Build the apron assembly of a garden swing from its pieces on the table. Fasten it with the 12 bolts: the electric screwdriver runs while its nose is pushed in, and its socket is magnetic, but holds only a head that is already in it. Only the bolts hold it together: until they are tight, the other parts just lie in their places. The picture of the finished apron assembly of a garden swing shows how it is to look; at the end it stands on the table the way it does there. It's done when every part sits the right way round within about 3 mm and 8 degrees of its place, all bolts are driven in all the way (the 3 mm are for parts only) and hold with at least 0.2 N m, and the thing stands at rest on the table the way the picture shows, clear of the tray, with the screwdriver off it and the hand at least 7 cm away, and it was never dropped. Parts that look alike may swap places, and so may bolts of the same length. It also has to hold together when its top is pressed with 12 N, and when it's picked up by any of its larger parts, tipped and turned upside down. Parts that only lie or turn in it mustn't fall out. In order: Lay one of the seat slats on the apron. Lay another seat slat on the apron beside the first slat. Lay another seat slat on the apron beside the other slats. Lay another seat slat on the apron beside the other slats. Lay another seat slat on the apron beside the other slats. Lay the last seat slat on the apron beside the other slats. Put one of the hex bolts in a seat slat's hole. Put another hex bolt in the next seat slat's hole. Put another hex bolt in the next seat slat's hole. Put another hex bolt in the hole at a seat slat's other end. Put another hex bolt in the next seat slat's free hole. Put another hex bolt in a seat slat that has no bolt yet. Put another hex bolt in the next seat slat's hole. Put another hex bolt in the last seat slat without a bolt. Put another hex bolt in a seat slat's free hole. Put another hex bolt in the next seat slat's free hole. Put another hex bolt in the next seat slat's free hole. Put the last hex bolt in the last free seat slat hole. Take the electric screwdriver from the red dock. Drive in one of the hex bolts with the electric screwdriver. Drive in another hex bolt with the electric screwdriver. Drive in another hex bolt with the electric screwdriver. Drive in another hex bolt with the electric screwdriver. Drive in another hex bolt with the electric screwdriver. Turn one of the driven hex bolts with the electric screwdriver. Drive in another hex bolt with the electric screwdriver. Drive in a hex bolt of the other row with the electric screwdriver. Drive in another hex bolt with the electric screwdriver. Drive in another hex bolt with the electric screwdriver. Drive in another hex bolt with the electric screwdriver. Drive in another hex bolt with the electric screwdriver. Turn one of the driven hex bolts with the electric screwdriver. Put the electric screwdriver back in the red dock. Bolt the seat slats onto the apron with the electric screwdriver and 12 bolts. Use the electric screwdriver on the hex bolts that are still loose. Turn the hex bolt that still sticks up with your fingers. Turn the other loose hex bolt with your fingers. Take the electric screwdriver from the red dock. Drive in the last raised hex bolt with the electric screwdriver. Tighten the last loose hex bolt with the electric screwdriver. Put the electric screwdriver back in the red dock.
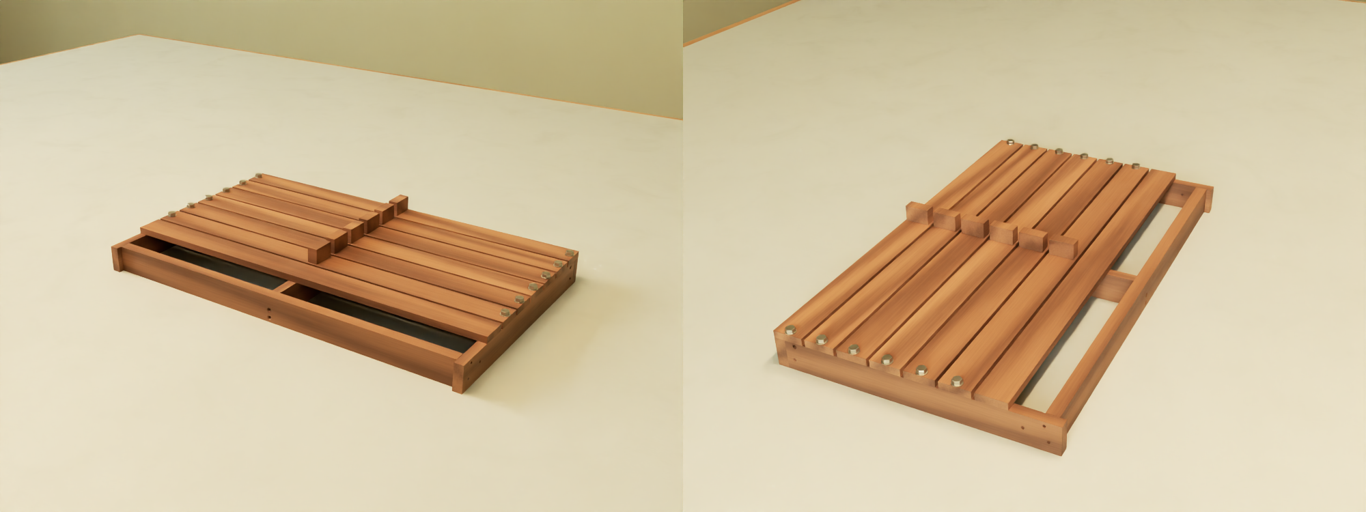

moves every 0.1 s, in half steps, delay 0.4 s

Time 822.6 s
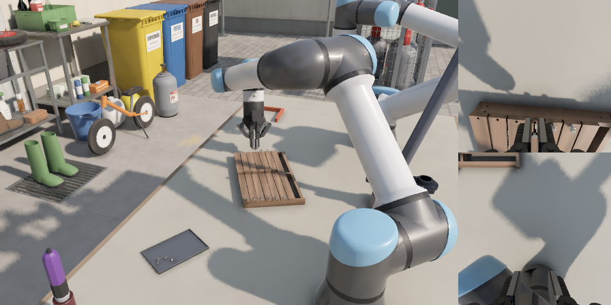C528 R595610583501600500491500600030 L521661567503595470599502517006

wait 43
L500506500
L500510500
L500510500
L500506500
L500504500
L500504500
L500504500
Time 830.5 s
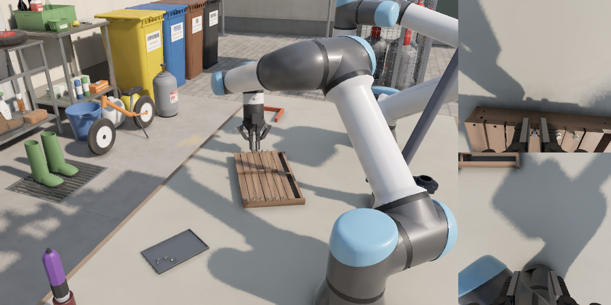C528 R595610583501600500491500600030 L521663567503595470599502517010

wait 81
L500490500
L498466496
L489450481
L476450447503502501500
L465462419507508501512
L460472406509512500500
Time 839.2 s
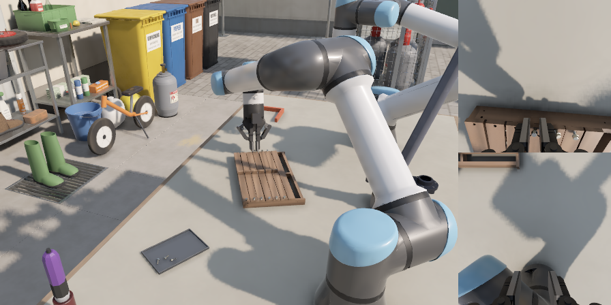C528 R595610583501600500491500600030 L521662567503595470599502517010

L457484405509514500500
L455490406512516500500
L454492404512518500500
L454494404512518500500
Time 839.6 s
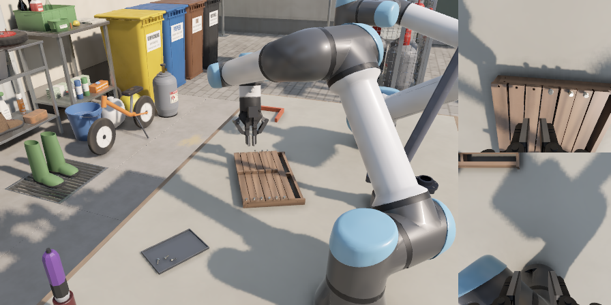C528 R595610583501600499492501600030 L515652554501596473599502513023

L453496405512518500500
L454496407512518500500
L455498406511516499500
L456498403512516498500
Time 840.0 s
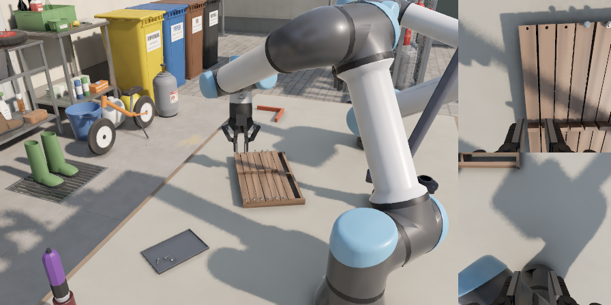C528 R595610583501600499491501600030 L505650533499598481600501501022

L458500402512518498500
L459498404511518499500
L457498400511518499500
L457500400510516497500
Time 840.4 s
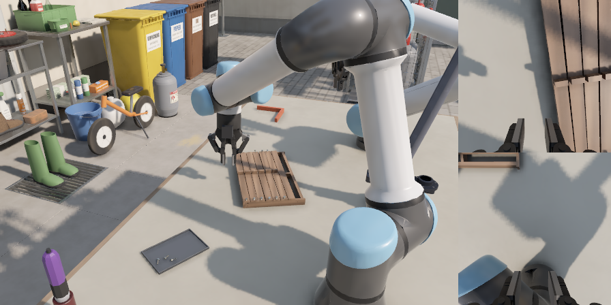C528 R595610583501600499491501600030 L495650512498600491599501488022

L457504400511516496500
L454506404511518494500
L453506405509518495500
L452506408509516495500
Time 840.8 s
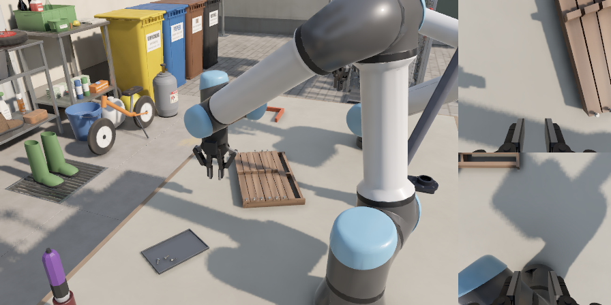C528 R595610583500600499491501600030 L486649491499600501597501474022

L454508407511516494500
L458510407511518494500
L458512407509518495500
L459514404508516493500
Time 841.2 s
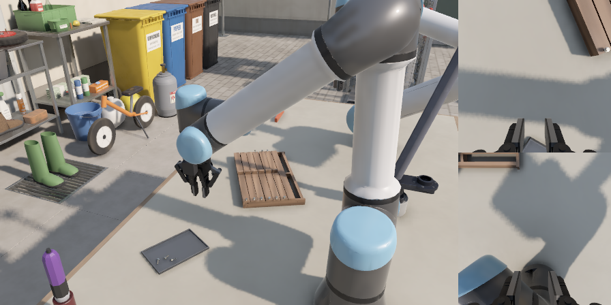C528 R595610583500600499491501600030 L476650470504599510593501462022

L460522410508514493500
L461534416504510495500
L468544438501506497500
L482546467
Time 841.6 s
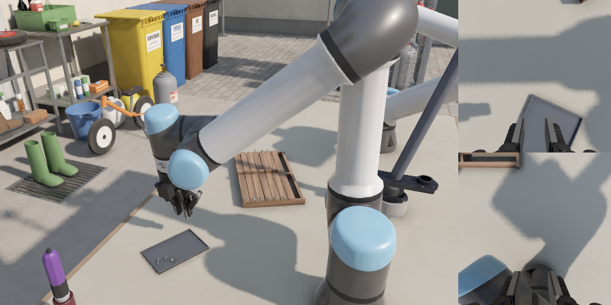C528 R595610583500600499491501600030 L466653450510598518587500450022

L493536492
L500518500
L501504502
hold
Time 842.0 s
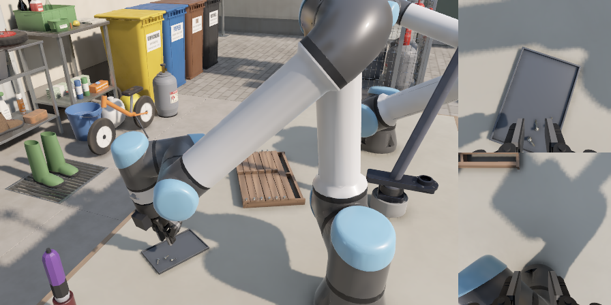C528 R595610583500600500491501600030 L459660434514597521583500445022

hold
hold
hold
hold
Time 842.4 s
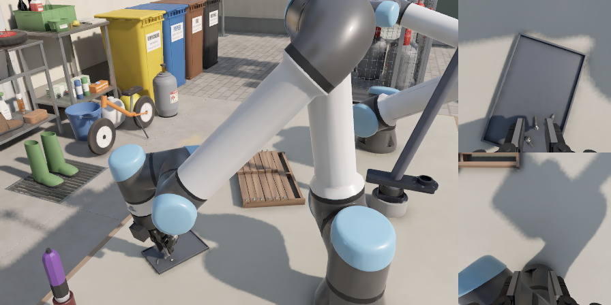C528 R595610583501600500491500600030 L458664434514597520583499445022

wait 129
L500500500500500500488
L500504500
L502510499501498502500
L504514498501496502500
L504514498501494502500
L502510499
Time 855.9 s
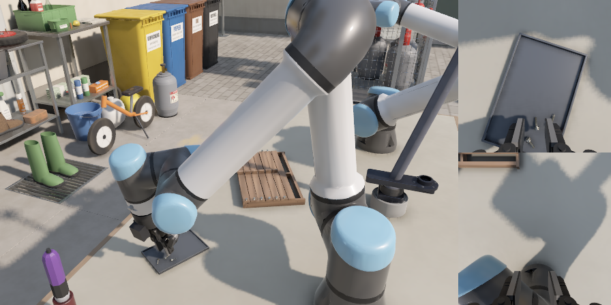C528 R595610583501600500491500600030 L458664434514597520583500445009

L500508500
hold
L498502501
L496502502
